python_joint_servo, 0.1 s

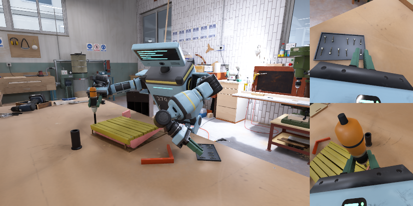R joints 110 38 -58 97 -117 59 18, 687 -116 934, 66 50 -56, 61 -79 1, 35. L joints 138 33 -130 71 -101 105 141, 583 461 791, -25 76 -61, 95 32 0, 13. Torso joints 265. Base. Camera 1240 719 1153, -78 -59 -22, -60 80 0
right.servo_j([1.912, 0.655, -1.021, 1.701, -2.039, 1.032, 0.307])
right.gripper.move(0.035)
left.servo_j([2.404, 0.575, -2.260, 1.231, -1.770, 1.825, 2.462])
left.gripper.move(0.013)
torso.move(0.265)
base.move(0.000, 0.000, 0.000)

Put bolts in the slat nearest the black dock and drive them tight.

right.servo_j([1.907, 0.652, -1.026, 1.698, -2.045, 1.032, 0.312])
right.gripper.move(0.000)
left.servo_j([2.403, 0.574, -2.260, 1.227, -1.770, 1.824, 2.460])
